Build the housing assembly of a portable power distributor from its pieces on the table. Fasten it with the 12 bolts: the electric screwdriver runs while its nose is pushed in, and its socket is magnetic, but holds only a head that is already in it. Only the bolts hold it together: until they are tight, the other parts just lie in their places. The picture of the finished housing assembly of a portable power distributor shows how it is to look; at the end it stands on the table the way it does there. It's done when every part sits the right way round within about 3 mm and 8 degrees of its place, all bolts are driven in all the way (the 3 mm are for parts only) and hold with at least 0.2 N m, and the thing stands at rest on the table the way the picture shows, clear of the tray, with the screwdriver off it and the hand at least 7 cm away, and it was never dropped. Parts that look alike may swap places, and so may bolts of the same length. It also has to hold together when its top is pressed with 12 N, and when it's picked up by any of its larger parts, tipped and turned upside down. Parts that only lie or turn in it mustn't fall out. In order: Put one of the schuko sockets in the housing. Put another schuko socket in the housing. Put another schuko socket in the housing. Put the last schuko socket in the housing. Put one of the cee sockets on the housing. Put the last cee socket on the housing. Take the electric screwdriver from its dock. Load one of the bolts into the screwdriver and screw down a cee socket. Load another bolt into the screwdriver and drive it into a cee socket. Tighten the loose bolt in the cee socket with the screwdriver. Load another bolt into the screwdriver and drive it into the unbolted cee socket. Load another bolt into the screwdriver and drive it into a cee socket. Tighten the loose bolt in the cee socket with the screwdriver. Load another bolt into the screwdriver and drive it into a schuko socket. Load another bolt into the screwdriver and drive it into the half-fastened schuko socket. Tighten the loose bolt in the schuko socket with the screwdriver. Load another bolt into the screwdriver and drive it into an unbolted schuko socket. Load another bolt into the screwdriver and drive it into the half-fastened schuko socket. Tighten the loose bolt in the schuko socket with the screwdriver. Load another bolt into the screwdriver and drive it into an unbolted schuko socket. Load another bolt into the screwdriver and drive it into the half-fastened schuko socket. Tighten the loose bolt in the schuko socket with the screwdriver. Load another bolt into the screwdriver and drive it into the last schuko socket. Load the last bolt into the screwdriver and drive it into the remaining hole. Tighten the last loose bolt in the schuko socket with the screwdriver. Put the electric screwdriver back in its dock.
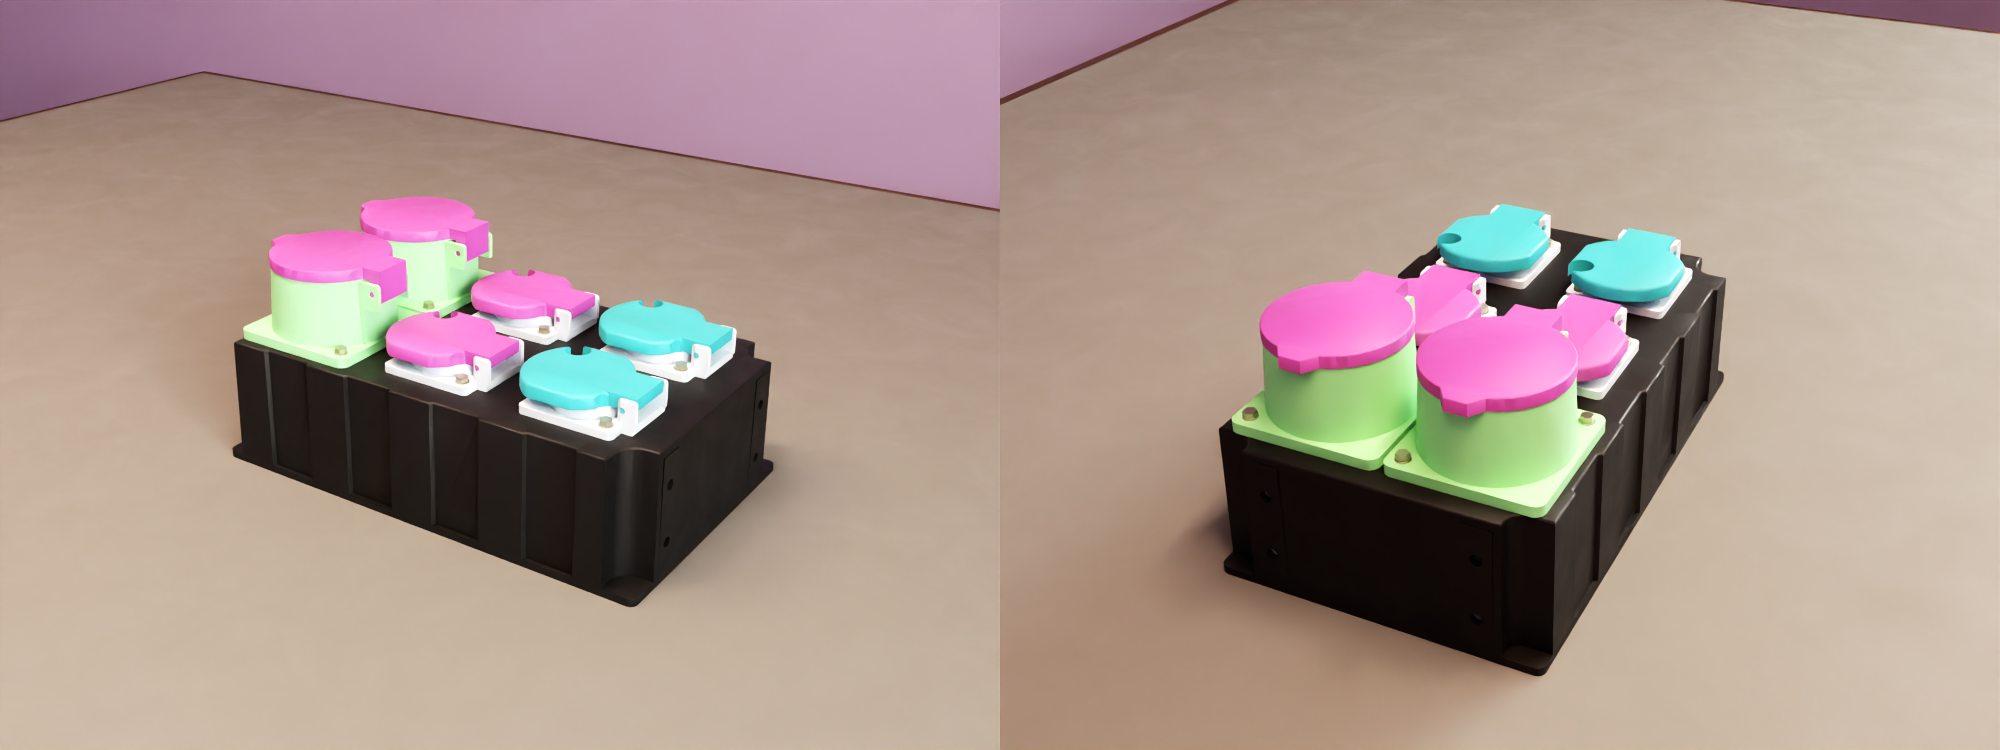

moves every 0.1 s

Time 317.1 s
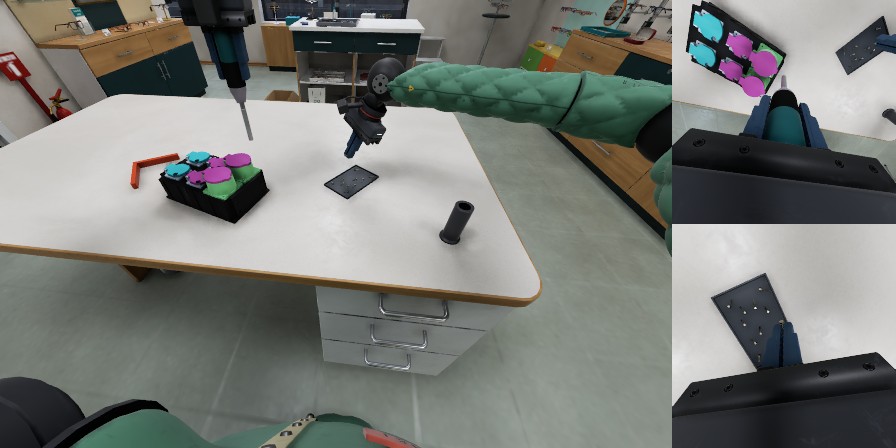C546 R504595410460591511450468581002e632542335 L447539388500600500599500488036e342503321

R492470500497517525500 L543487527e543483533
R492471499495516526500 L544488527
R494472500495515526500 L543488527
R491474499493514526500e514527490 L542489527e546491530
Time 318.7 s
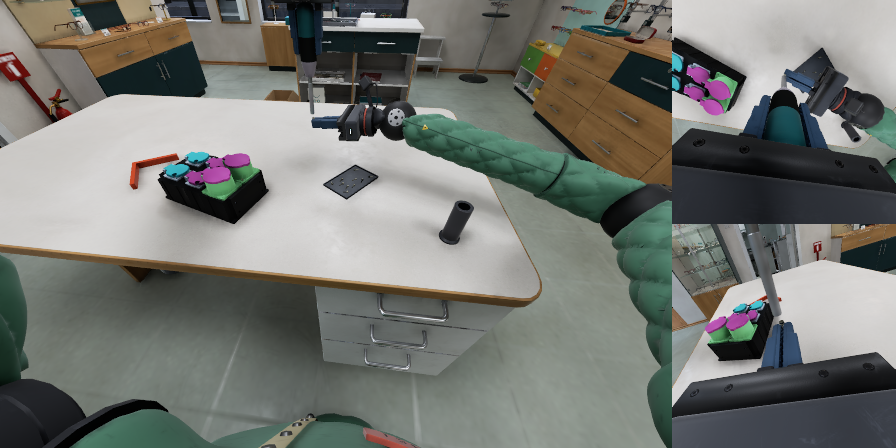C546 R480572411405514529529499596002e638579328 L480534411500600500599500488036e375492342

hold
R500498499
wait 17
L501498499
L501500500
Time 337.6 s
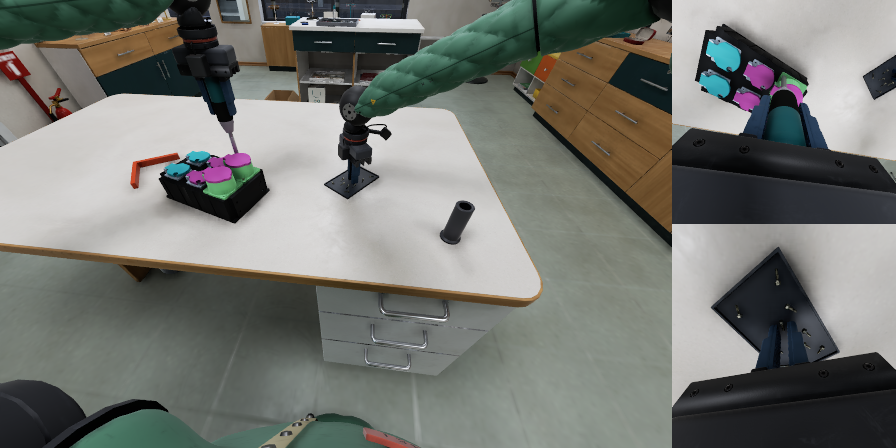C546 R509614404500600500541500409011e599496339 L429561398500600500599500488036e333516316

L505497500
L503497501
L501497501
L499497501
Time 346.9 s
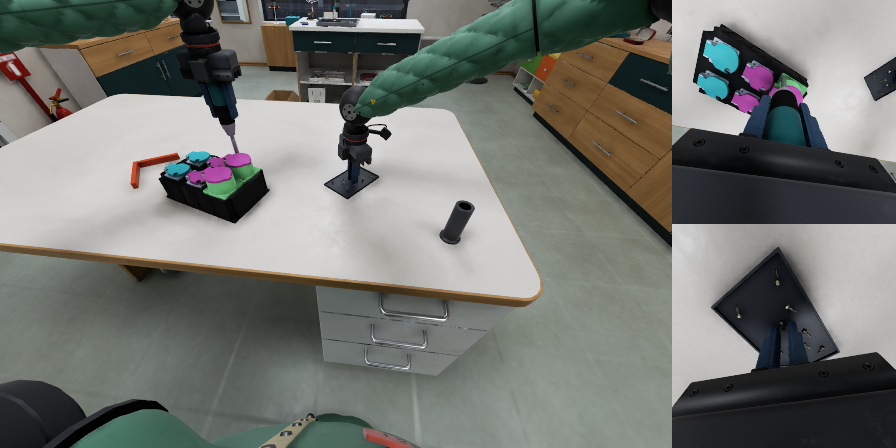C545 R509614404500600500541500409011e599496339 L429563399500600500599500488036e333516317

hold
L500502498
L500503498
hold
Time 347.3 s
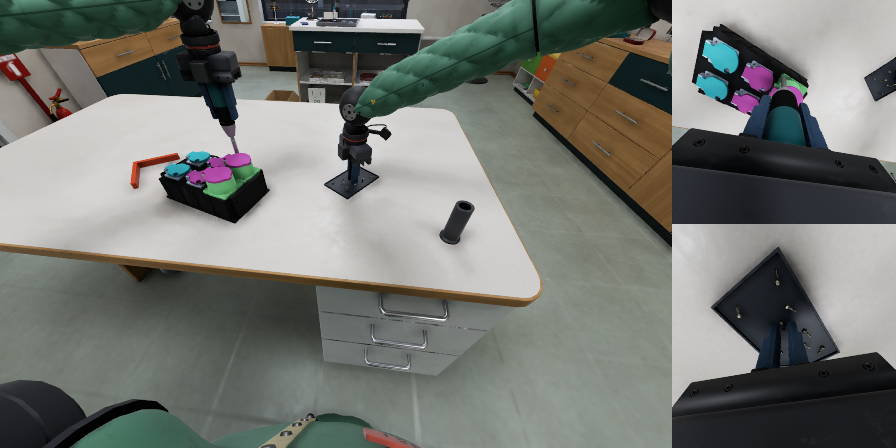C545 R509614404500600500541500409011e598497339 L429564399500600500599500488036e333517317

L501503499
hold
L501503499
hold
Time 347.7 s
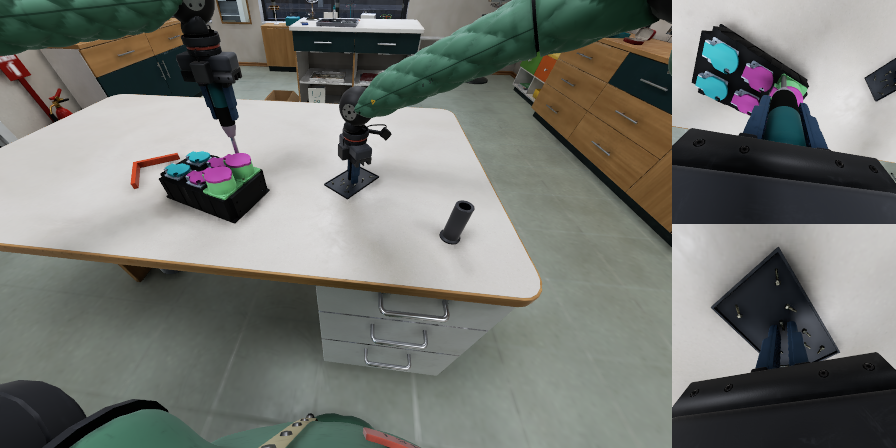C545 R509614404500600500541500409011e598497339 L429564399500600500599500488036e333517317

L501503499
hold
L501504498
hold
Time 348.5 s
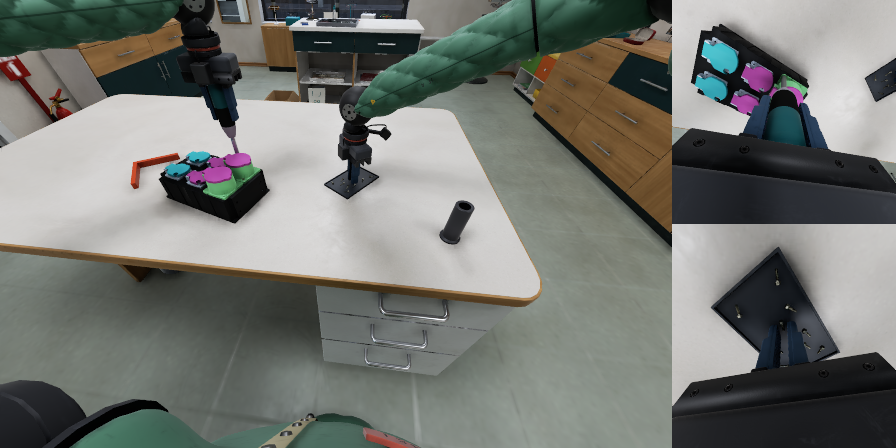C545 R509614404500600500541500409011e598497339 L429564399500600500599500488036e333517317

hold
hold
hold
hold
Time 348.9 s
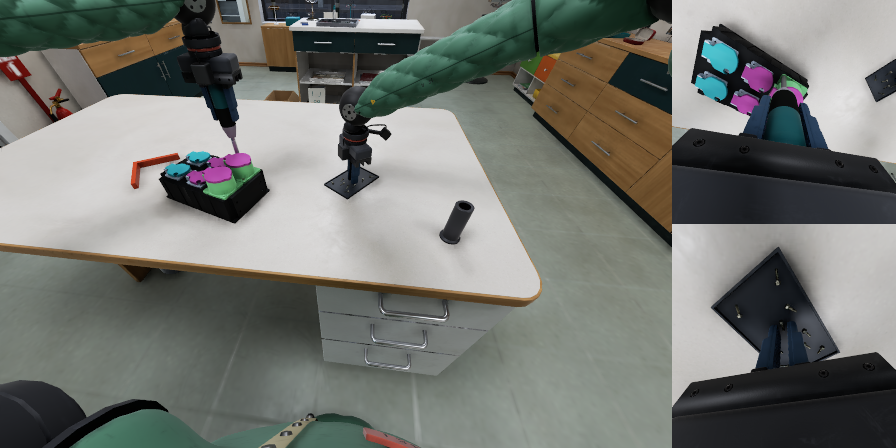C545 R509614404500600500541500409011e598497339 L429565399500600500599500489036e333517317

hold
hold
hold
hold
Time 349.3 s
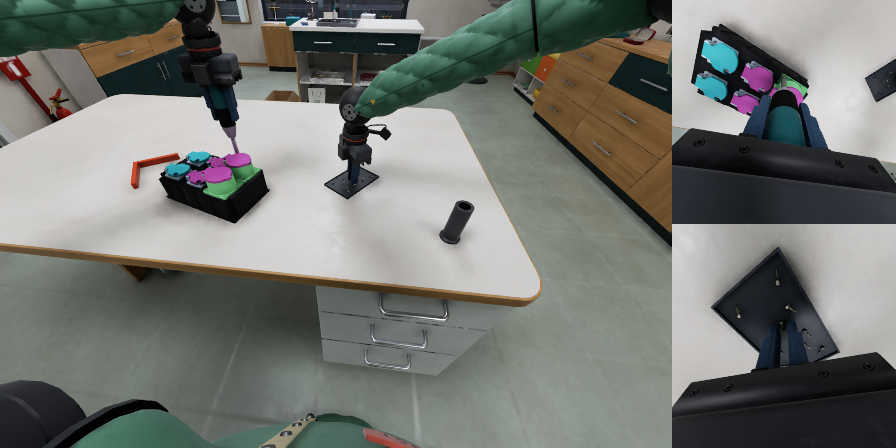C545 R509614404500600500541500409011e598497339 L429565399500600500599500488036e333517317

hold
hold
Le500601530
hold
hold
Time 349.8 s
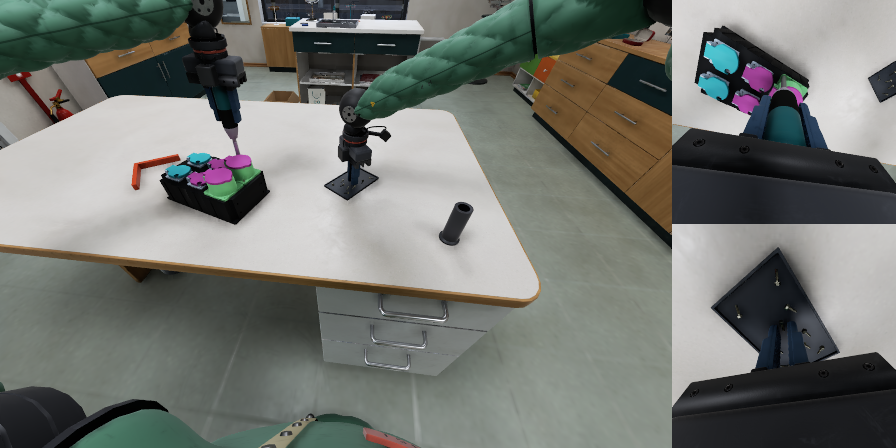C545 R509615404500600500541500409011e598497339 L430565399496600500599504487036e334526322

hold
L495504498
hold
hold
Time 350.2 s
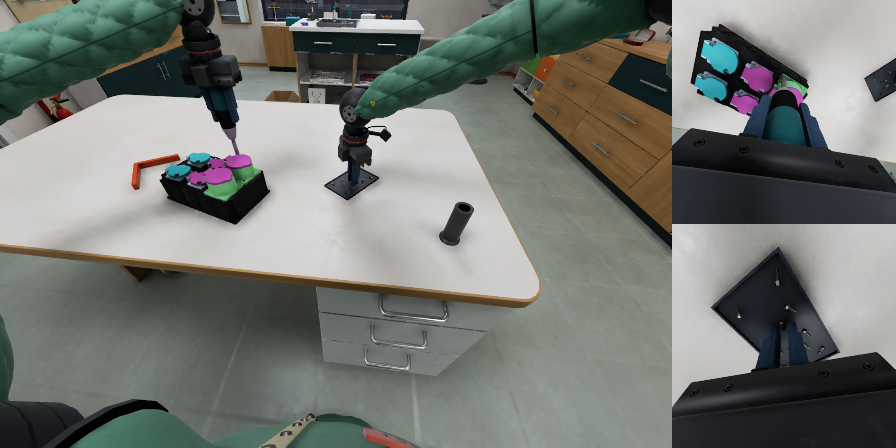C545 R509615404500600500541500409011e599497339 L429566399501600500599500488036e333542324

hold
hold
hold
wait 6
L501501498
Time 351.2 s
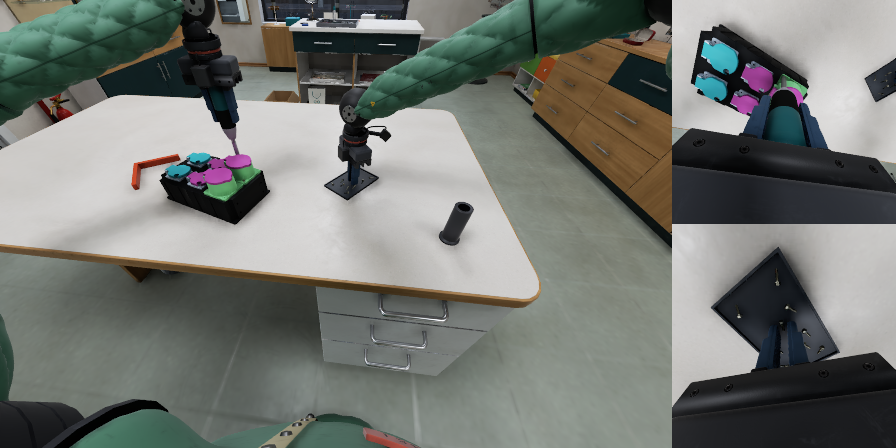C545 R509615404500600500541500409012e598497339 L429566399500600500599500488036e333542324

L501490499
L501477498
L502468495
L504464490
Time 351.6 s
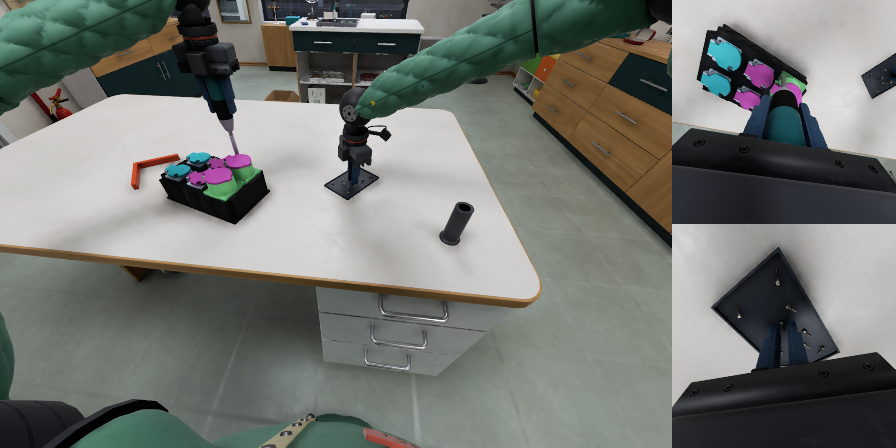C546 R509615404500600500541500409011e599497339 L429558398500600500599500488036e334540325

L508471480e503490501
L511481470e499486496
L512490467e496485492
L512495467
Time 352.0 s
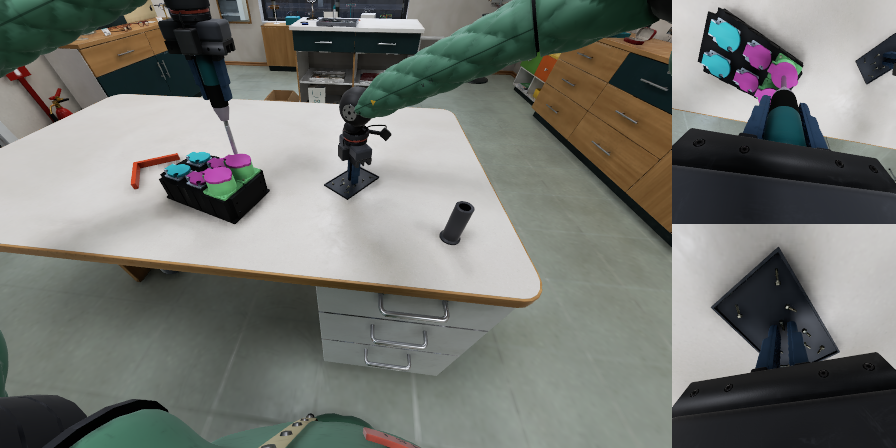C546 R509615404500600500541500409011e598497339 L433550388500600500599500488036e333533322

L510501473
L507503482
L504505491
L502504496
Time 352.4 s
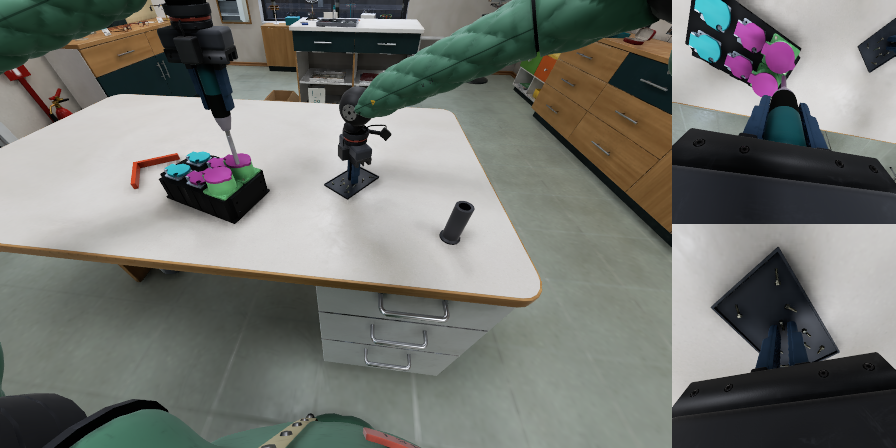C545 R509614404500600500541500409011e598497339 L436552380500600500599500488036e331533321

L502501498
hold
hold
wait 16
L501498499
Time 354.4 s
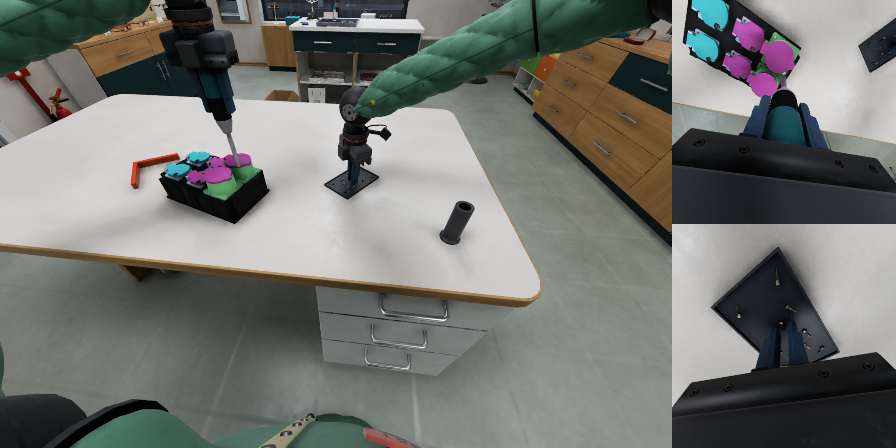C546 R509614404500600500541500409011e599497339 L436553380500600500599500488036e331533321

L501507499
L501518499e498508499
L500521498
L500515499
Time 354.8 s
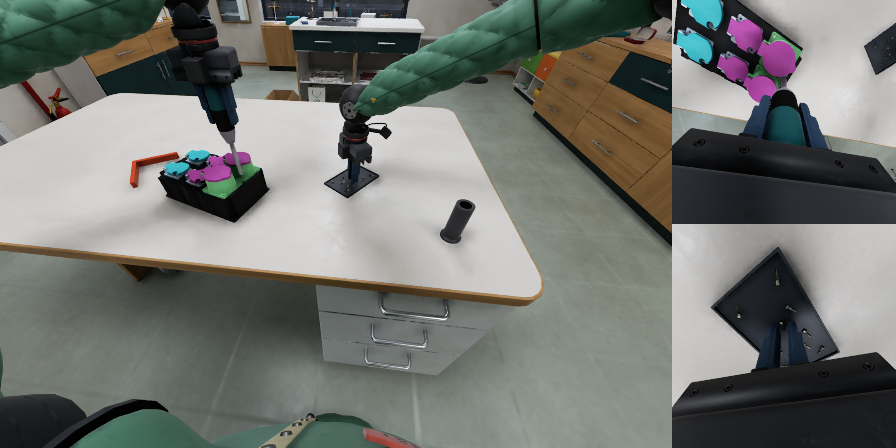C546 R509613404500600500541500409011e599496338 L436559380500600500599500488036e330534320

L501509500
L501504500
L500500499
hold
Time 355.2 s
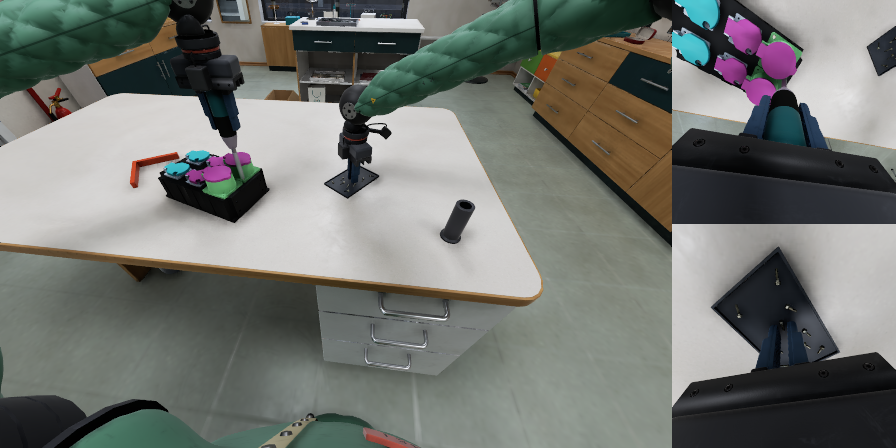C545 R509613404500600500541500409011e599496339 L436562380500600500599500488036e330536319

L500498498
L500497497
L501497497
L502497497
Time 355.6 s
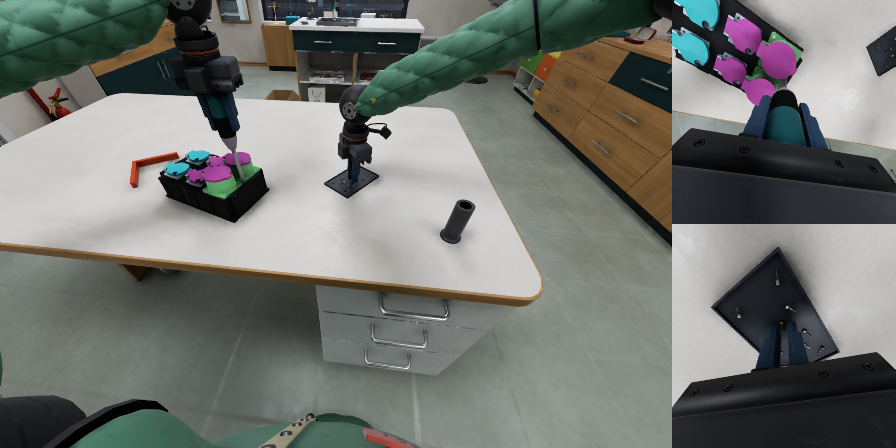C546 R509613404500600500541500409011e599496339 L436562380501600501599499488036e329536319

L503497499
L503497500
L501497501
hold
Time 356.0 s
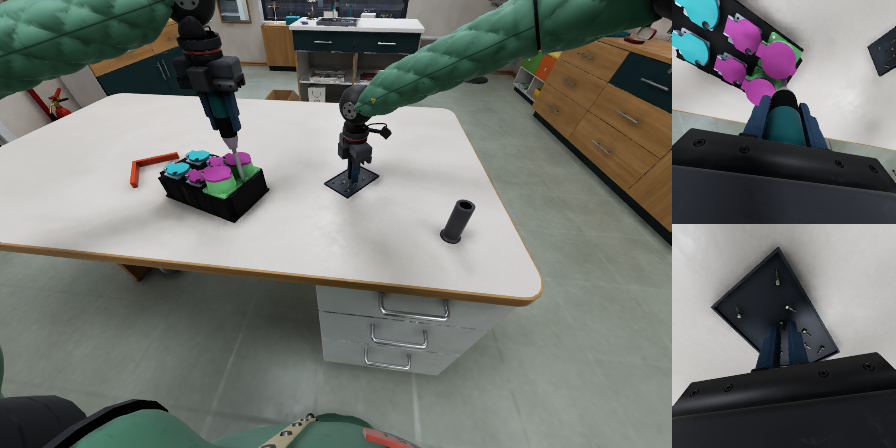C546 R509613404500600500541500409011e599496338 L436562380500600500599500488036e330536320

L500497499
L500498498
L500500498
L501502498
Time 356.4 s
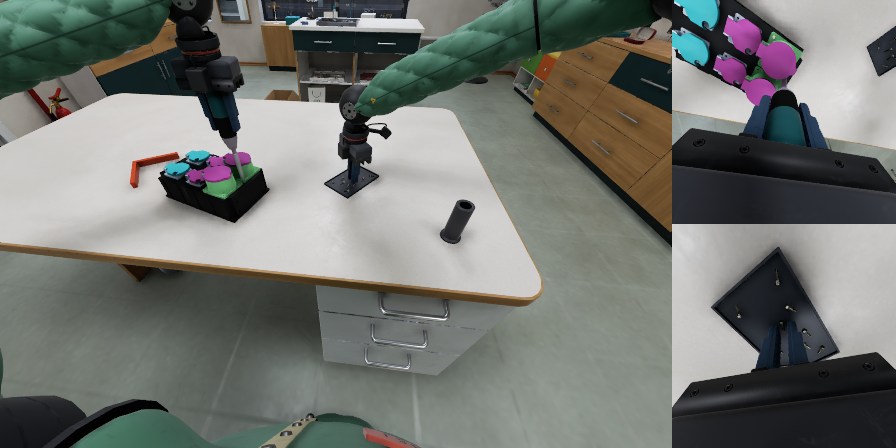C545 R509613404500600500541500409011e599496339 L436562380500600500599500488036e330536319

L501503499
hold
hold
hold
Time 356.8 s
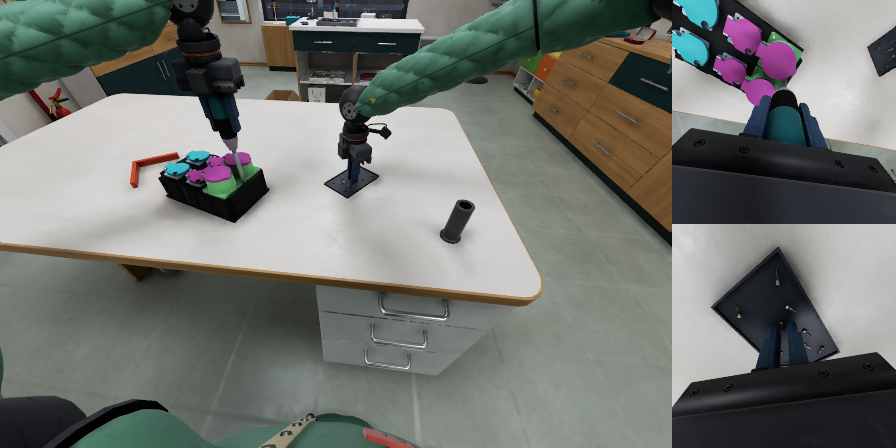C545 R509613404500600500541500409011e599496339 L436563380500600500599500488036e330537319

L501499498
L501497498
hold
hold
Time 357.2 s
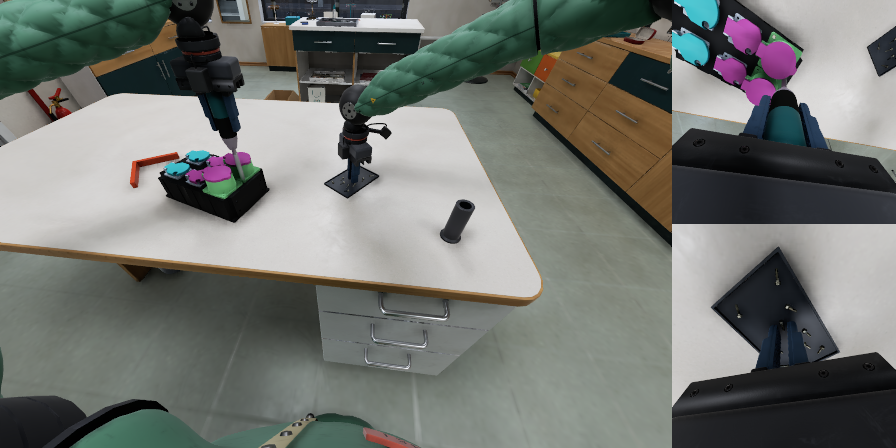C545 R509613404500600500541500409011e599496339 L436562380500600500599500488036e330536319

hold
hold
hold
hold
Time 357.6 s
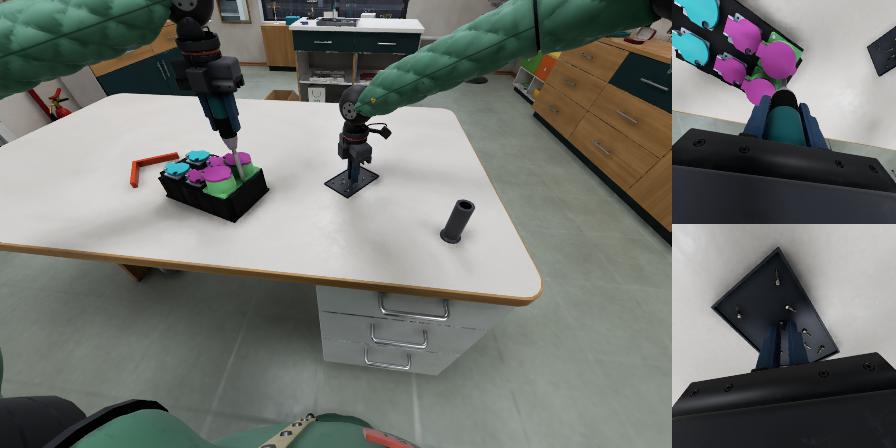C545 R509613404500600500541500409011e599496339 L436562380500600500599500488036e330536319

hold
hold
hold
hold
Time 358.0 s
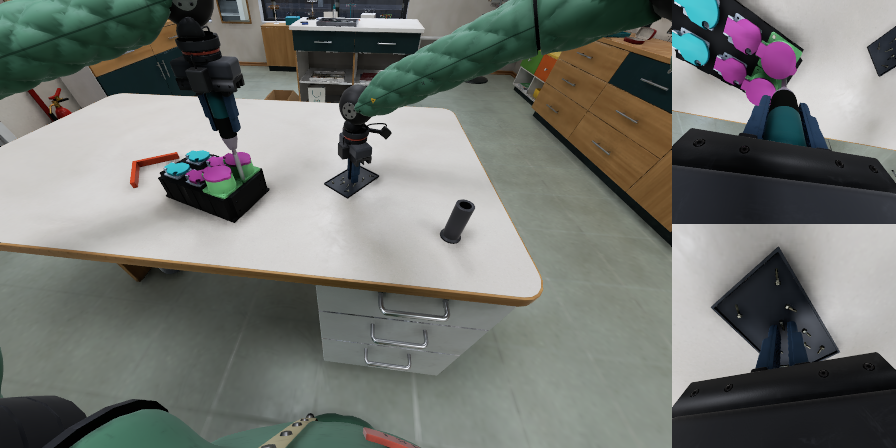C545 R509613404500600500541500409011e599496339 L436562380500600500599500488036e330536319

hold
hold
hold
hold
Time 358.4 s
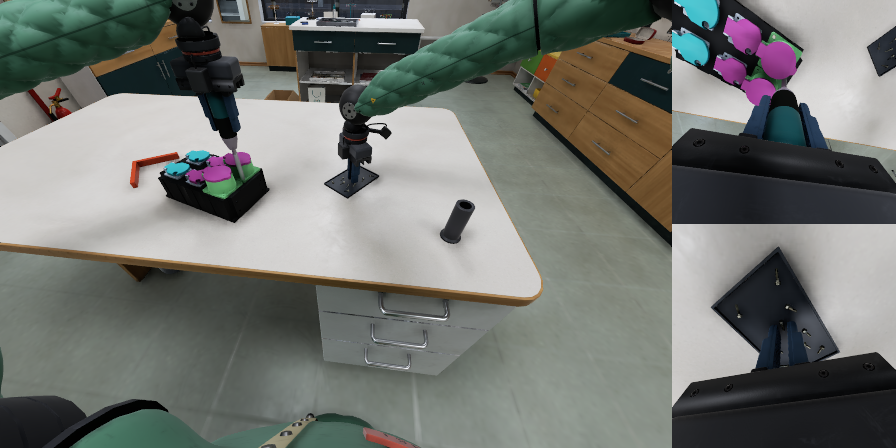C545 R509613404500600500541500409011e599496339 L436562380500600500599500488036e330536319

hold
hold
hold
hold
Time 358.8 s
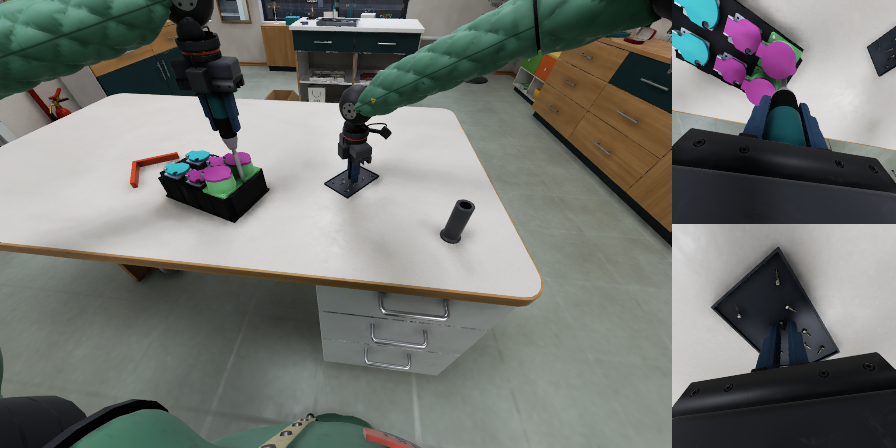C545 R509613404500600500541500409011e599496339 L436562380500600500599500488036e330536319

hold
hold
L501500499
L501501499
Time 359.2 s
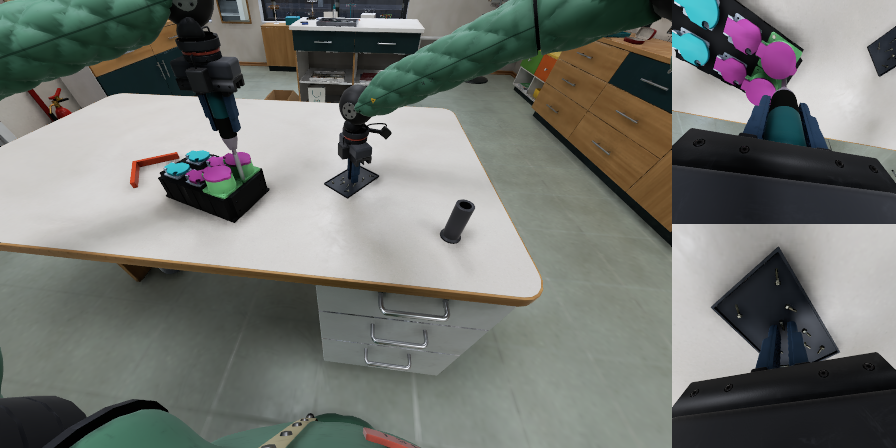C545 R509613404500600500541500409011e599496339 L436562380500600500599500488036e330536319

L501502499
hold
L501502499
L501502499
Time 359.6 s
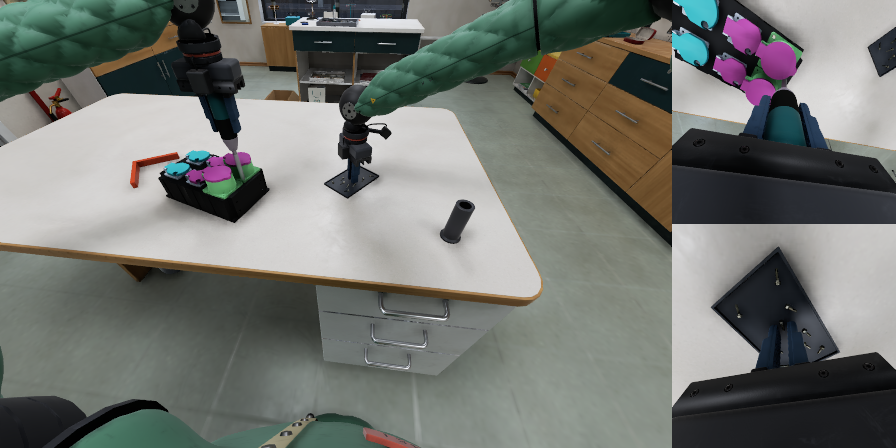C545 R509613404500600500541500409011e599496339 L436563380500600500599500488036e330537320

L501502499
L501502499
hold
L501502499
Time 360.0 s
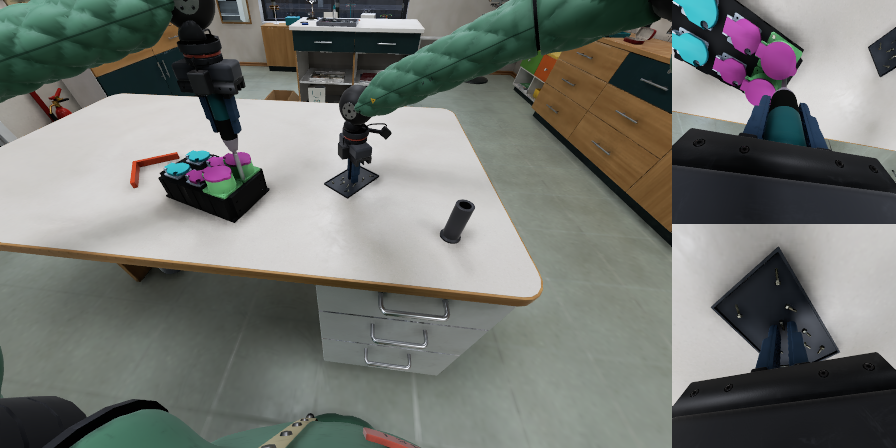C545 R509613404500600500541500409011e599496339 L436563380500600500599500488036e330537320

L501503499
hold
hold
hold
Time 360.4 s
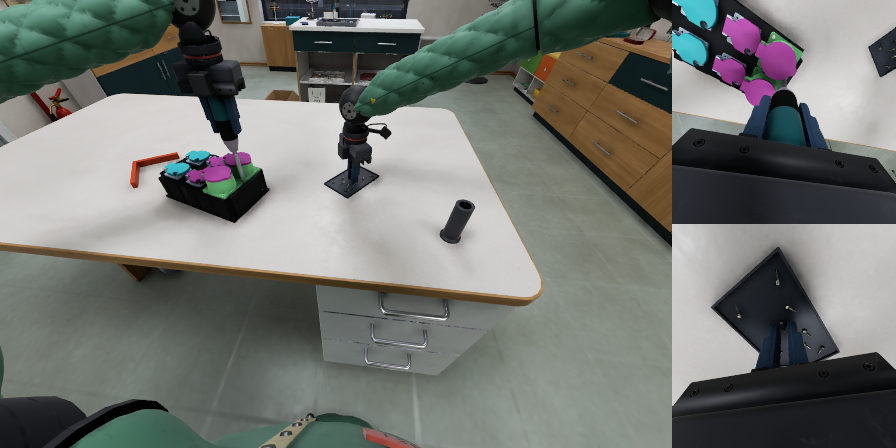C545 R509613404500600500541500409011e598496339 L436564380500600500599500488036e330537320

L501503499
hold
hold
hold
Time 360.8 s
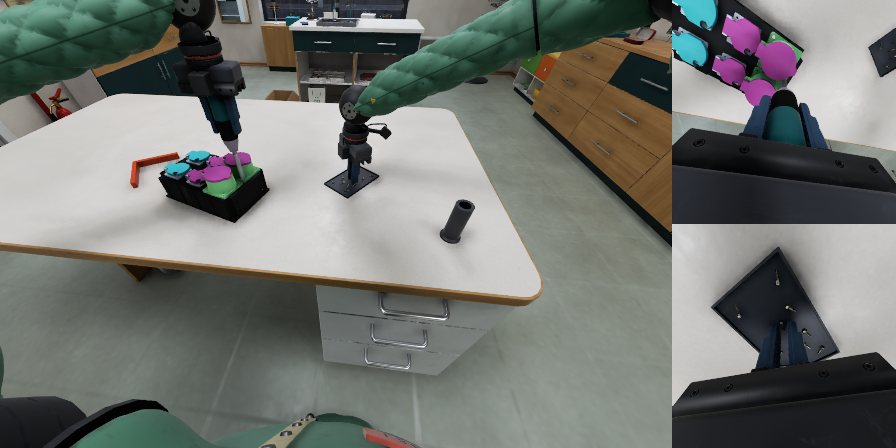C545 R509613404500600500541500409011e598496339 L436564380500600500599500488036e330537320

hold
hold
hold
L501503499
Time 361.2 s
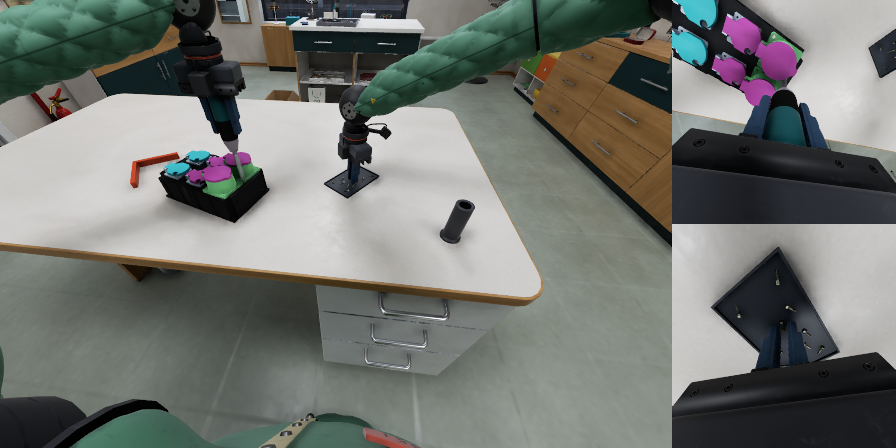C545 R509613404500600500541500409011e598496339 L436564380500600500599500489036e330537320

hold
hold
hold
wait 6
Le513571523
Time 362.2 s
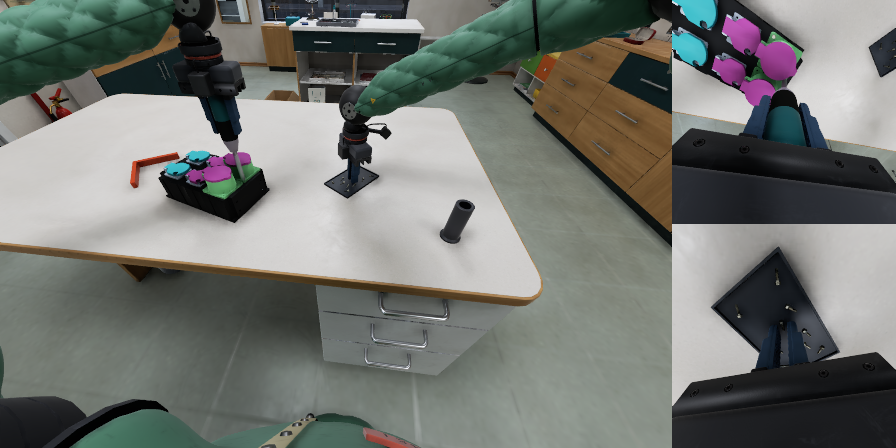C545 R508613404500600500541500409011e598496339 L436564380500600500599500488036e330537320

Re497505505
L500502499e510554516
Re496501507 L499504499
Le501516502
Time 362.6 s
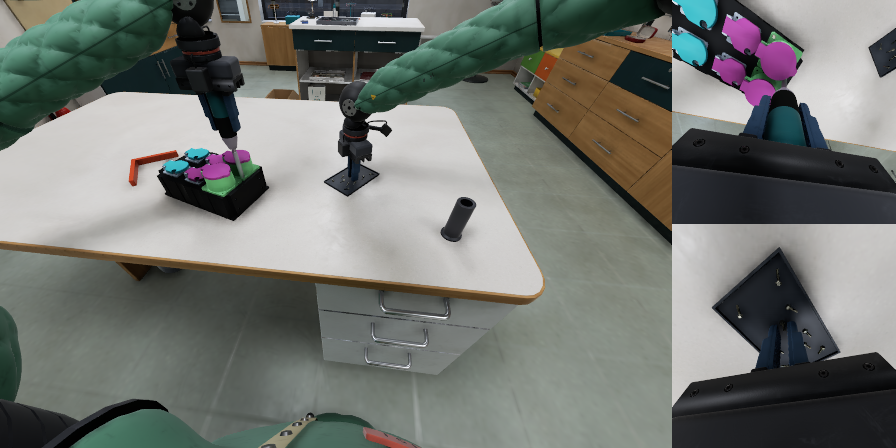C546 R509613404500600500541500409011e599496338 L436563380500600500599500489036e333553325

hold
hold
L501498499500499500500
R500499500
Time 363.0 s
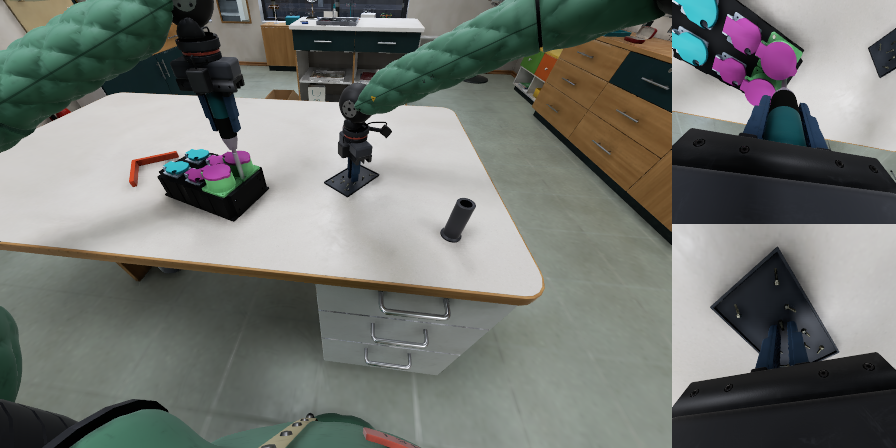C545 R509612404500600500541500409012e598495338 L436562380500600500599500489036e332552325

hold
R501499500 L501500499
hold
hold
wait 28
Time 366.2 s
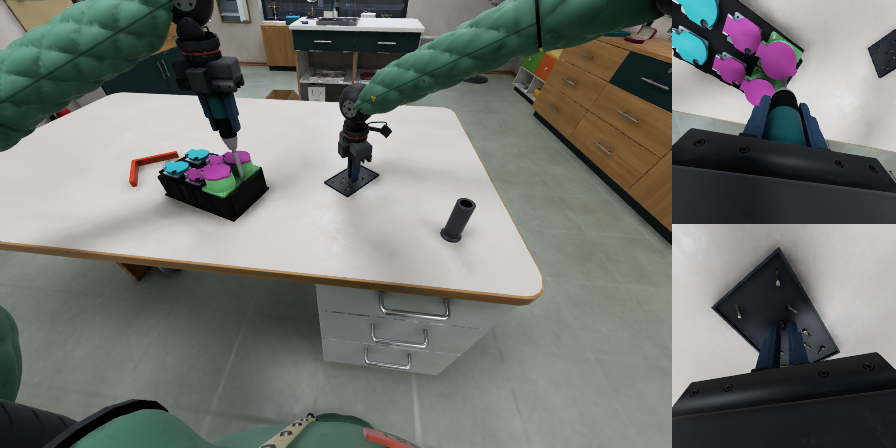C545 R509612404500600500541500409011e598495338 L436562380500600500599500490036e333552325

hold
hold
hold
hold
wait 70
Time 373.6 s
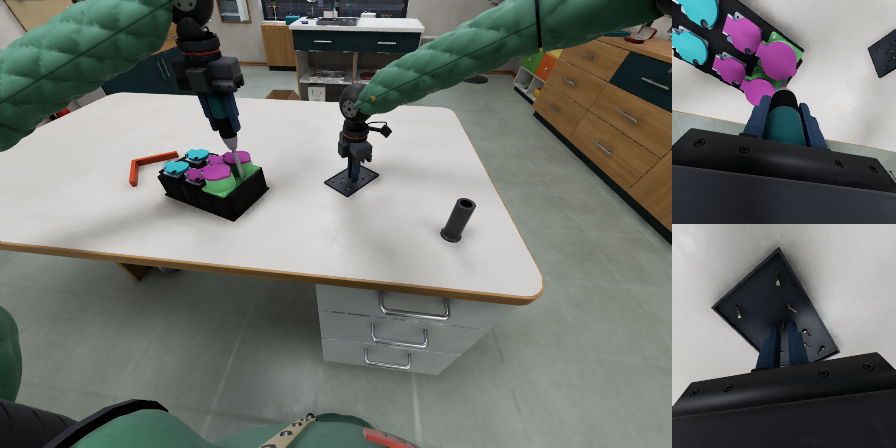C545 R509612404500600500541500409011e598495338 L436562380500600500599500490036e333552325

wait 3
L501501499
hold
L501502499
hold
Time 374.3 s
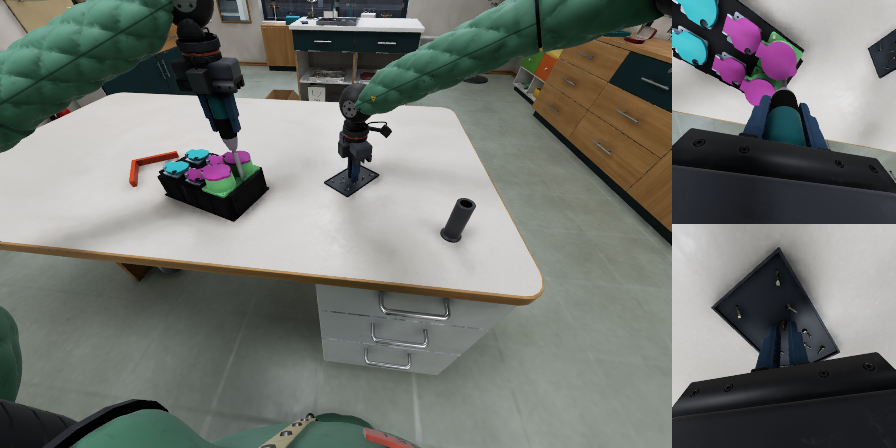C545 R509612404500600500541500409011e598495338 L436563380500600500599500490036e332553325

hold
L501502499
hold
hold
hold
L501503499
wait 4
Le507524507
Re497506504
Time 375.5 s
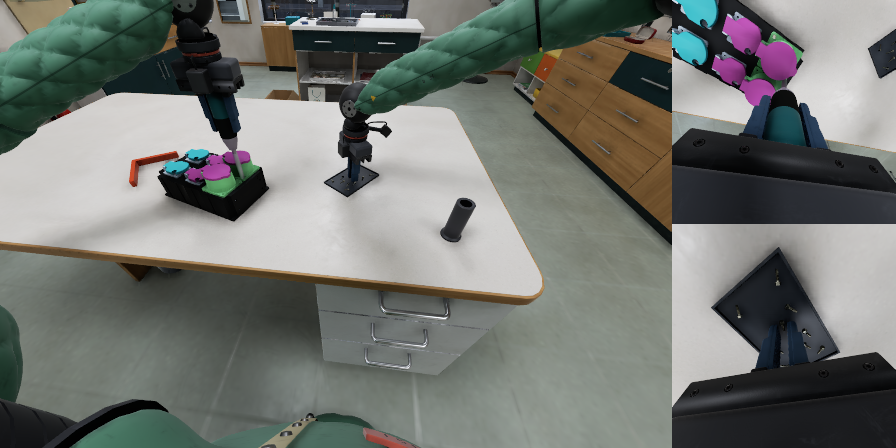C545 R509611405500600500541500409011e598495338 L436562380500600501599500490036e333554326

Le504512503
Re496503506
Le501507502
Re498510502
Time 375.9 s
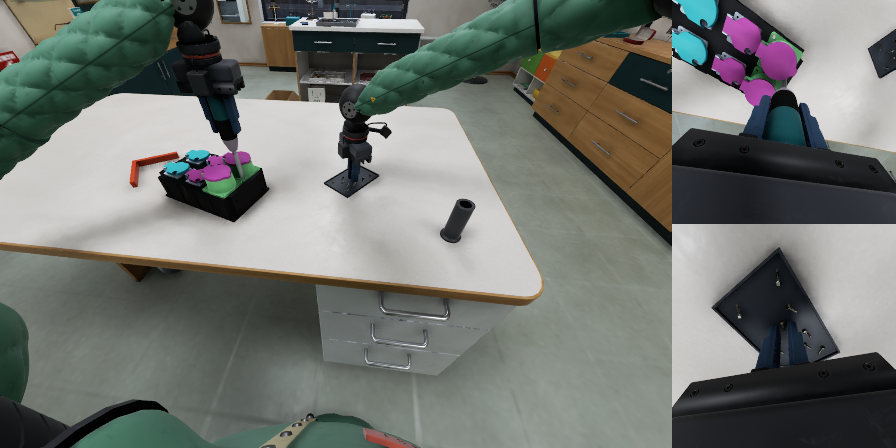C545 R509611405500600500541500409012e599495338 L436562380501600501599500490036e334557327

Le500502500
hold
hold
hold
